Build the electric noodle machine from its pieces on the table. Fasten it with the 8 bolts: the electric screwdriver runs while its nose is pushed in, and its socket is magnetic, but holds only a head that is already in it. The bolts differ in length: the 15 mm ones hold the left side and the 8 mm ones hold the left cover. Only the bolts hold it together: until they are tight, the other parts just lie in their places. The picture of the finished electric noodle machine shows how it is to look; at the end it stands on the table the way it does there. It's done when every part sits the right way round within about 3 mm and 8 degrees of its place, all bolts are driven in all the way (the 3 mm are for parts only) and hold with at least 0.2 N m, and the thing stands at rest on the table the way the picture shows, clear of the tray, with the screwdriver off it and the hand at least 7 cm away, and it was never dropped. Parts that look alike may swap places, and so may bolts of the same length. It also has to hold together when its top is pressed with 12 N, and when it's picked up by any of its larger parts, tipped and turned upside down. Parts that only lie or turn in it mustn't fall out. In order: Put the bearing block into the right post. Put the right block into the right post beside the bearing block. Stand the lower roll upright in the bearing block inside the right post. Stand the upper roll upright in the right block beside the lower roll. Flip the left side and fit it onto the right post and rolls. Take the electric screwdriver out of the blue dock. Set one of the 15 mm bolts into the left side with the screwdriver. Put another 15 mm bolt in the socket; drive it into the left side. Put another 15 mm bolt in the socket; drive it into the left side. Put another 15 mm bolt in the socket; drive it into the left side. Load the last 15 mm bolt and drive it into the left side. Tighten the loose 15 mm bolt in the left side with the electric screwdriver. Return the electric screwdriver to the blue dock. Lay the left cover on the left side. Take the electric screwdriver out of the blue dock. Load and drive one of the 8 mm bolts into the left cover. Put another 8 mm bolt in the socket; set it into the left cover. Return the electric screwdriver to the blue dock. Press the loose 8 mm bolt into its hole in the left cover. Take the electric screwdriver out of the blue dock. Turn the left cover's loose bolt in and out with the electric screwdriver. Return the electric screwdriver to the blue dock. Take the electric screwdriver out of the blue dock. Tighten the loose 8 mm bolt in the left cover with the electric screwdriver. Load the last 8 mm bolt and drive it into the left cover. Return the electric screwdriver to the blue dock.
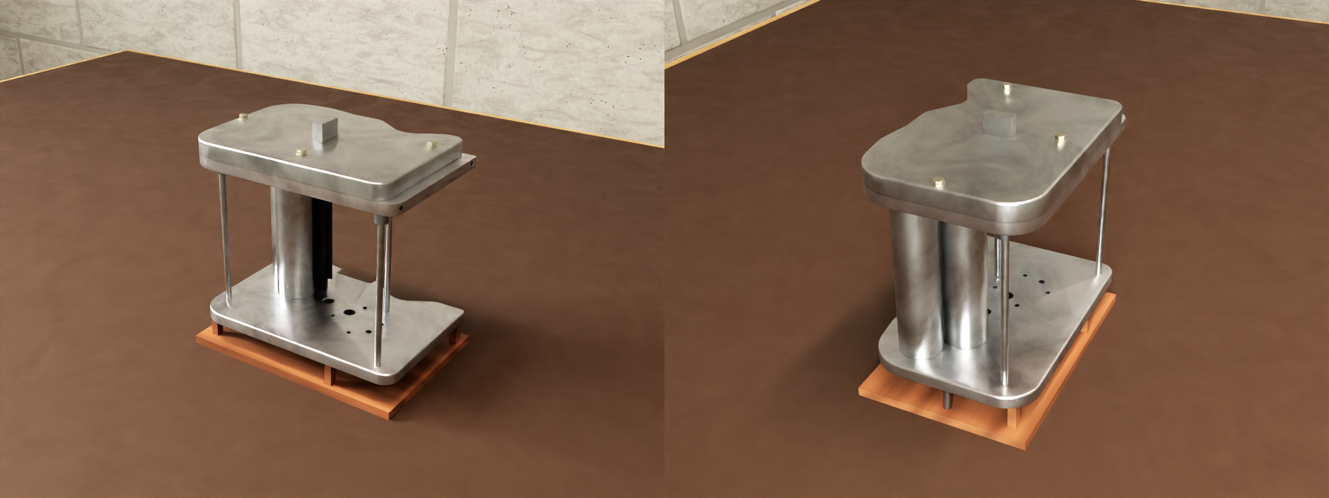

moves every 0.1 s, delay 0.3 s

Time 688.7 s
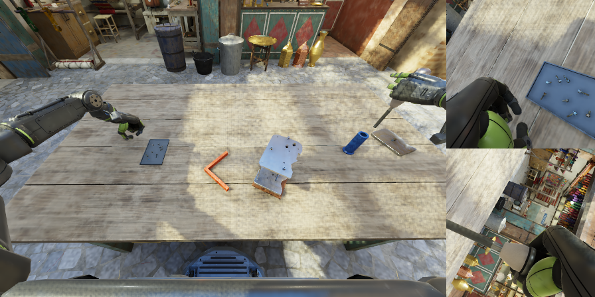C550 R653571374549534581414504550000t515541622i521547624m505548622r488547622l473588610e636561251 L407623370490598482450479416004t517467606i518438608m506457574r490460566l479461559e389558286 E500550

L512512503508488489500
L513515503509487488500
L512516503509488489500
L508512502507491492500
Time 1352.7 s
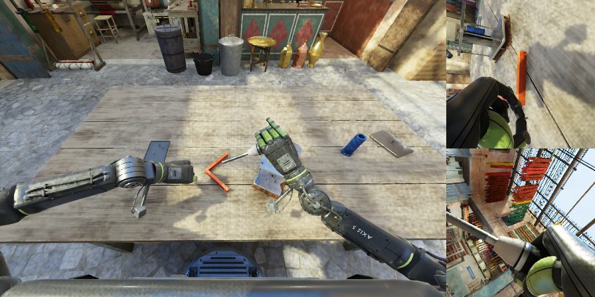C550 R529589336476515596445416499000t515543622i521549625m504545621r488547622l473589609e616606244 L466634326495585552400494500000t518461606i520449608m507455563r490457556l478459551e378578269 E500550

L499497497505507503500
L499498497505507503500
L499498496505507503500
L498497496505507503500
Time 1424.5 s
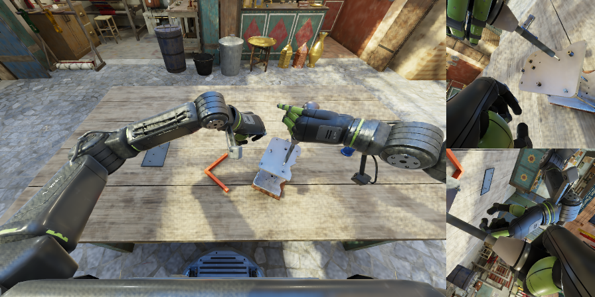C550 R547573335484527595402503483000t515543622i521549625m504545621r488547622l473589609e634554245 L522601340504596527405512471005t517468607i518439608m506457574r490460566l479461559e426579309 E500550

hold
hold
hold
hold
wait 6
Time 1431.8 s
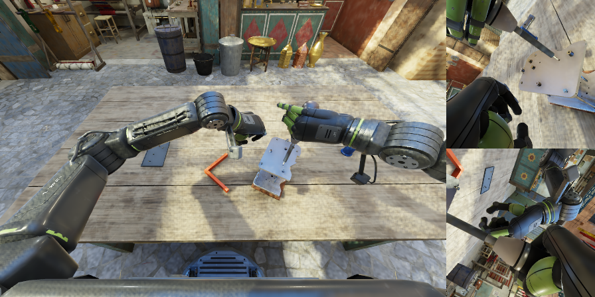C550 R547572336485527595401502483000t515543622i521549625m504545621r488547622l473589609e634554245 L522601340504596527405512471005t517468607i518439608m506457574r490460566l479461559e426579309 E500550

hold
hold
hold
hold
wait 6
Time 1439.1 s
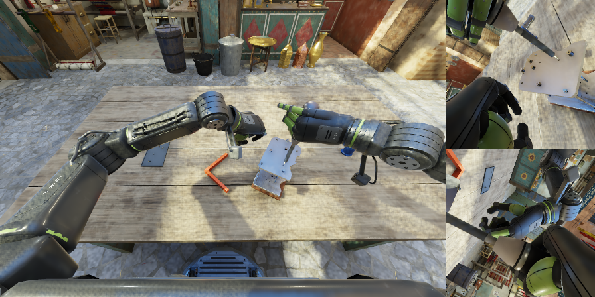C550 R547573335485527595401502483000t515543622i521549625m504545621r488547622l473589609e634554245 L522601340504596527405512471005t517468607i518439608m506457574r490460566l479461559e426579309 E500550

Ri497473484
hold
R498499499
hold
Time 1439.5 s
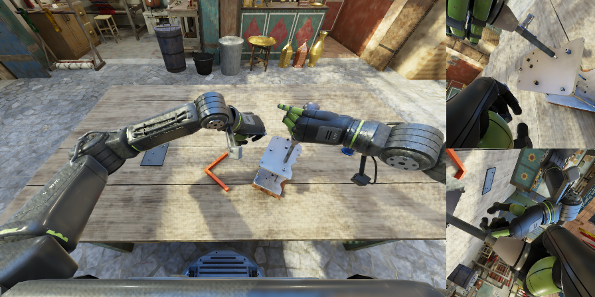C550 R547573335485527595401502483000t515543622i521549625m504545621r488547622l473589609e634554245 L522601340504596527405512471005t517468607i518439608m506457574r490460566l479461559e426579309 E500550

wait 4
R498501499
R498504499
R499504499
R499502499
hold
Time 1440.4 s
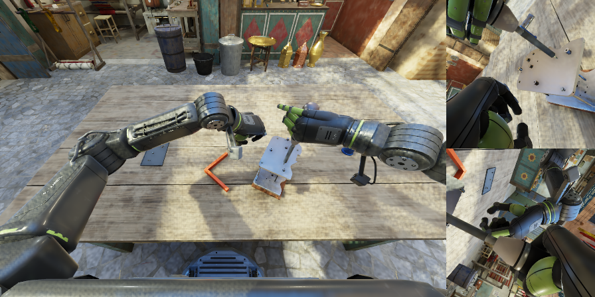C550 R547573335485527595401502483000t515543622i521549625m504545621r488547622l473589609e634554245 L522601340504596527405512471005t517468607i518439608m506457574r490460566l479461559e426579309 E500550

hold
hold
hold
hold
hold
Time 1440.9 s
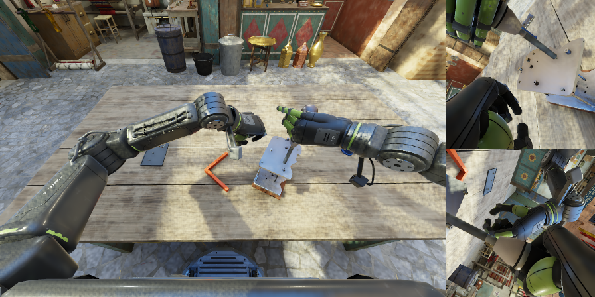C550 R547575336485527595401502483000t515543622i521549625m504545621r488547622l473589609e634554245 L522601340504596527405512471005t517468607i518439608m506457574r490460566l479461559e426579309 E500550

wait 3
R500499499
R502498499
R503498498
R501498498
R497498500
R493498503
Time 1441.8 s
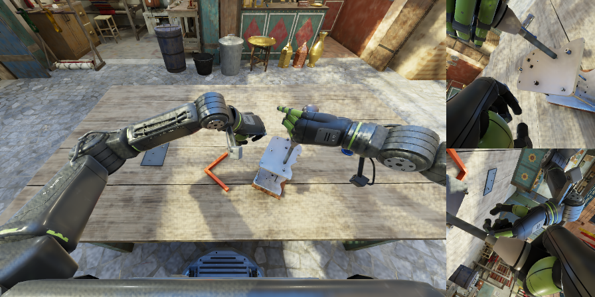C550 R548575336485527595401502483000t515543622i521549625m504545621r488547622l473589609e634554245 L522601340504596527405512471005t517468607i518439608m506457574r490460566l479461559e426579309 E500550

R493497503
R495497501
R497498496
R498499490
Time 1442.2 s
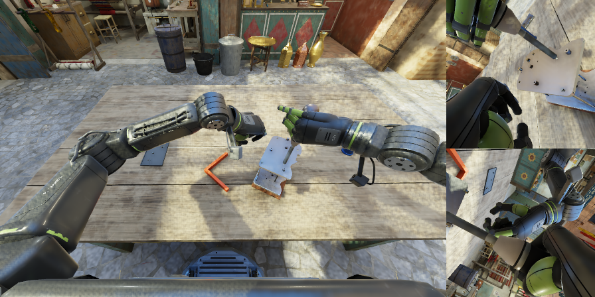C550 R547575336485527595401502484000t515543622i521549625m504545621r488547622l473589609e634554245 L522601340504596527405512471005t517468607i518439608m506457574r490460566l479461559e426579309 E500550

R498499491
R498499495
R499499500
R500499503
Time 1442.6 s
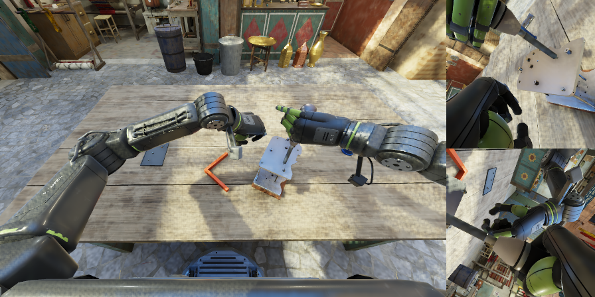C550 R546574335485527595401502484000t515543622i521549625m504545621r488547622l473589609e634554245 L522601340504596527405512471005t517468607i518439608m506457574r490460566l479461559e426579308 E500550

R500499503
hold
hold
hold
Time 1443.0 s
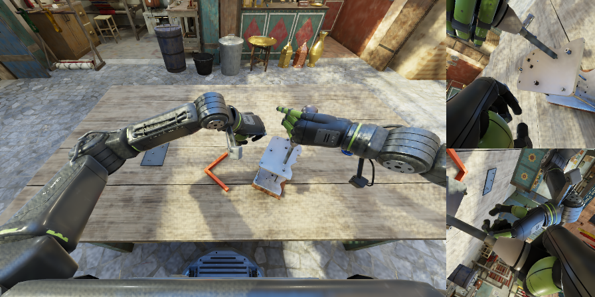C550 R547574335485526595401502483000t515543622i521549625m504545621r488547622l473589609e634554245 L522601340504596527405512471005t517468607i518439608m506457574r490460566l479461559e426579309 E500550

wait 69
Lt500497500i500504500
R498499498 Lt500495500i501505500
R498501498 Li501506500
R498503498 Li501506500
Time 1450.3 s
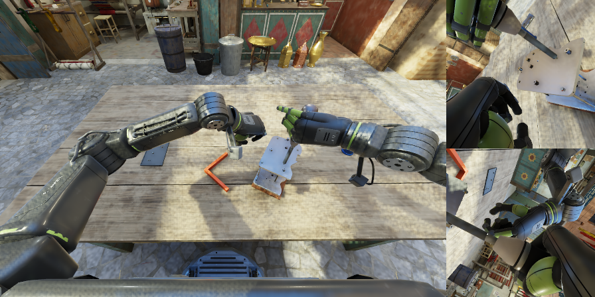C550 R547575336485527595401502484000t515543622i521549625m504545621r488547622l473589609e634554245 L522601340504596527405512471005t517468607i518439608m506457574r490460566l479461559e426579309 E500550

R498505498 Li500505500
R499505499 Lt500499499i500504499
R499505500 Lt500498499
R500505500 Lt500496500
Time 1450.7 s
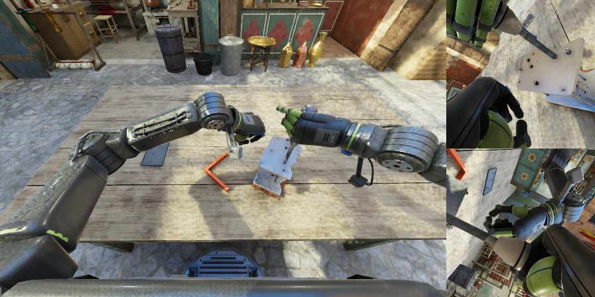C550 R547575335485527595401502484000t515543622i521549625m504545621r488547622l473589609e634554245 L522601340504596527405512471000t517463607i519446609m506457574r490460566l479461559e426579309 E500550

R500505499
Lt500496500
Lt501499499i501503499r500500499
Lt501496497i501506497m500500497r500500497l501499498
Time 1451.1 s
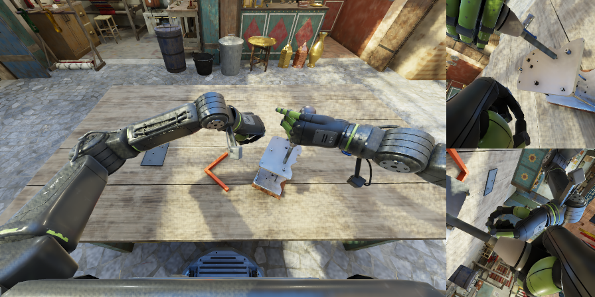C550 R547576336485527595401502483000t515543622i521549625m504545621r488547622l473589609e634554246 L522601340504596527405512471000t517461607i519448608m506457574r490460566l479461559e426579309 E500550

hold
Lm500500497r500500497l501500497
Lm500500497r500500497l500500497
R500504499 Lm500500497
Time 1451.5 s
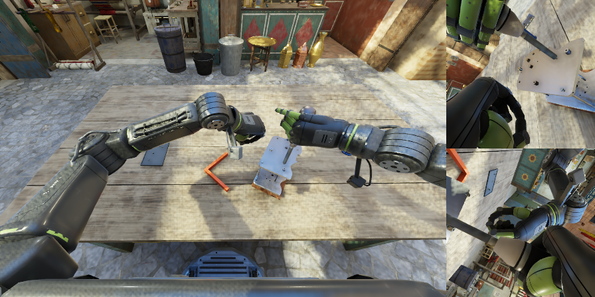C550 R547576336485527595401502483000t515543622i521549625m504545621r488547622l473589609e634554246 L523601340504596527405512471000t518460606i519449608m506457573r491460564l479461558e426579309 E500550

Lm500500497r499500497l500500498
Lm500500497r499500497l500499498
Lm500500497l500499498
Lm500500497r500499497l500499498
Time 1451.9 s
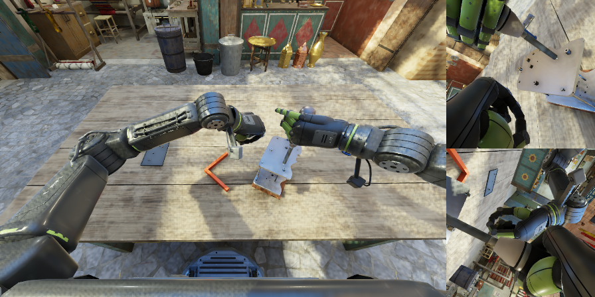C550 R546576336485527595401502483000t515543622i521549625m504545621r488547622l473589609e634554246 L522601340504596527405512471000t518460606i519449608m507457569r491460561l479461555e426579309 E500550

Lm500500497l500499498
Lm500499498
Lm500499498r500499499l500499499
Lm500499499r500498499
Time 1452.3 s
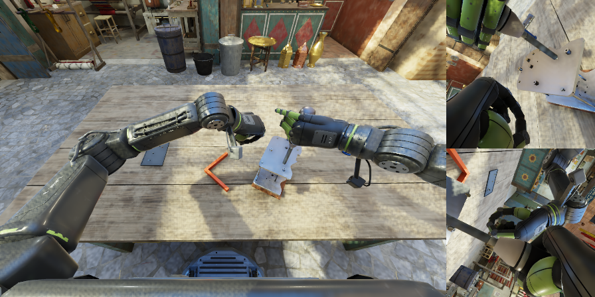C550 R546576336485527595401502483000t515543622i521549625m504545621r488547622l473589609e634554246 L522601340504596527405512471000t518460606i519449608m507456565r490459558l478459553e426579309 E500550

R501503499 Lr500499499
L497500500500498500500t500497498i500502498m500500501r500500501l500500501
R500503499 L494501501500496500500t500502499i500496499m500500504r500501504
L488503503499492499500t500507501i499491500m500500507r500502508l501503505
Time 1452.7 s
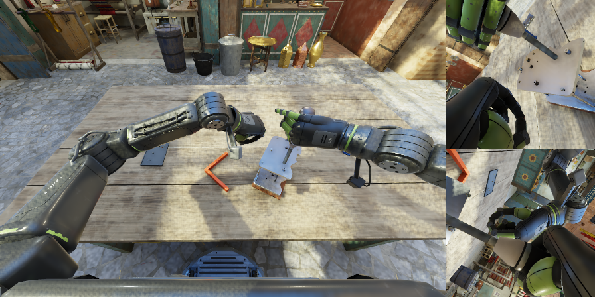C550 R547576336485527595401502483000t515543622i521549625m504545621r488547622l473589609e634554246 L522601340504596527405512471000t518460606i519449608m507455563r490458556l478458551e426579309 E500550

R500503499 L483505504499488499500t500507502i499491501m499501509r500501505l501502505
L478507506498485499500t500505501l500501503
R501504499 L476509507498483499500m500501504r500500502l500500502
L474510508498481499500t500501499m500500502l500500502
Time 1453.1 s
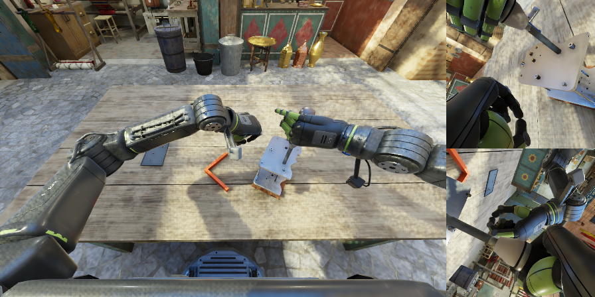C550 R546577336485527595401502483000t515543622i521549625m504545621r488547622l473589609e634554246 L519602341502596526408512462000t518464606i519443607m507456568r490460562l478460554e424580308 E500550

L474510508498481499500r500500502
L473510507498481499500r500500502l500500502
L474510505498481499500
R500504499 L473509506498481500500e490504495
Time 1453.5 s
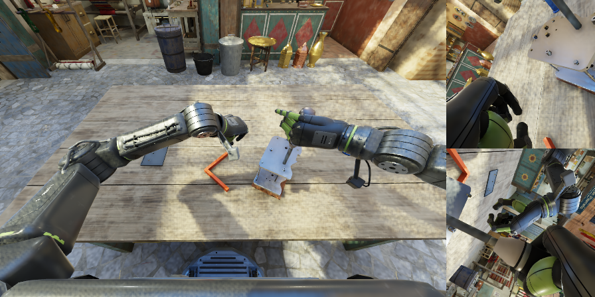C550 R547577336484527595401502483000t515543622i521549625m504545621r488547622l473589609e634554246 L509607345497597523421512440004t517467606i518439608m506457574r490460564l478461558e420583305 E500550

L473508507498482500500
R501505498 L473509507498482499500l501500500
R501505498499500499500 L474510508498481499500
R501505498498500499500 L475510509498481499500
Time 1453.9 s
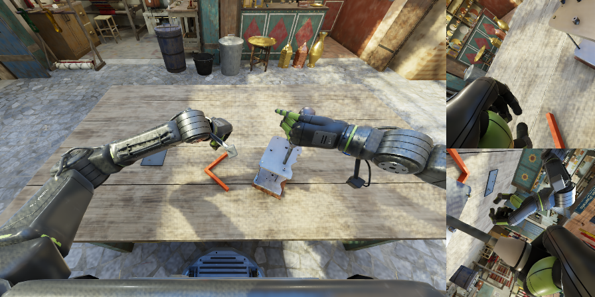C550 R546577336485527595401503483000t515543622i521549625m504545621r488547622l473589609e634554246 L497611347493598519441511420004t517467606i518439608m506456574r490460566l478461559e415586302 E500550

R501505499498500500500t509522490 L475511509498481499500
R502505499498500500500 L475510509498481499500
R501505498498500500500 L474510509498481500500
R501505497498500500500 L473509508499481499500e495502496
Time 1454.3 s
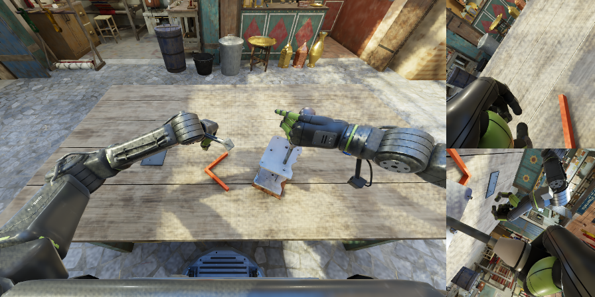C550 R550572334484529594402503483000t515543622i521549625m504545621r488547622l473589609e638550245 L488611350490599512469509405004t517467606i518439608m506456574r490460566l479461559e415584298 E500550

R501505497497501499500 L473509506499482499500
R501505497497501499500 L472510507499482499500
R500505497497500500500 L473510508500481498500
R500505496496500500500 L475509508500481498500
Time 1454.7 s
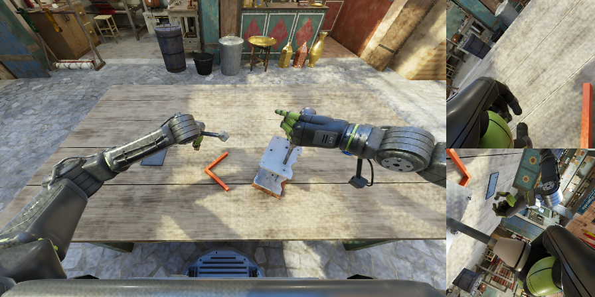C550 R550572334484530594402503483000t515543622i521549625m504545621r488547622l473589609e638550245 L479615353489599508493507400004t517467606i518439608m506456574r490460566l479461559e414586296 E500550

R501504496496500499500 L476509507500481498500
L475509507501481498500
L473508507501482498500
R500505495 L473508507500482498500
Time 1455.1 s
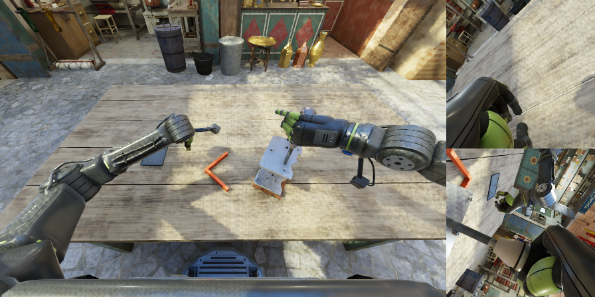C550 R550573334485533593402503483000t515543622i521549625m504545621r488547622l473589609e638550245 L468620357490599504521506402004t517467606i518439608m506456574r490460566l479461559e412588294 E500550

Ri497473485 L473508508500481498500e499501499
R500505497 L474509508501481498500
L474510508501481498500
R500506497i497473485 L475510508500481498500
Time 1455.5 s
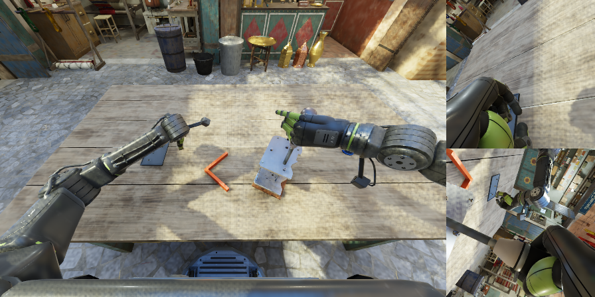C550 R551573334484533593402503482000t515543622i521549625m504545621r488547622l472589609e638550244 L456624360493600502547505412004t517467606i518439608m506456574r490460566l479461559e411590292 E500550

L476509507500481498500
Rt508522491 L476510507501481498500
R500507497i497473485 L476510508501482498500
L477508507500484498500
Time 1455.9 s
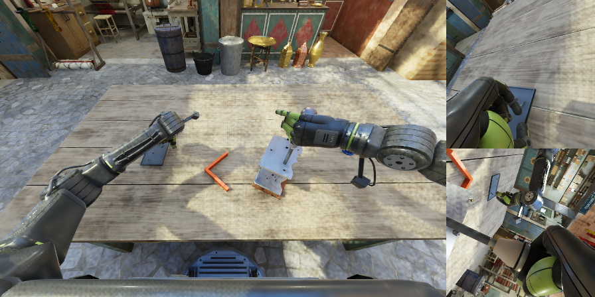C550 R551573334485533593402503483000t515543622i521550625m504545621r488547622l472589609e638550245 L446628364496600500570503429004t517467606i518439608m506456574r490460566l479461559e412591292 E500550

Rt508523490 L478505506500485499500e502497503
L483504504501489499500
L489503502501493499500
R501504497499500500500 L494502500500496500500
